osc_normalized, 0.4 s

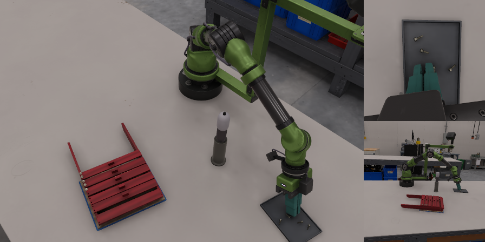R 185 562 21, 17 33 -93, 99 -5 16, 6. Camera 744 731 910, -45 -51 -73, -75 67 0

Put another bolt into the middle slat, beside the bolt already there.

[0.027, -0.020, 0.159, -0.002, 0.000, -0.027, 1.00]
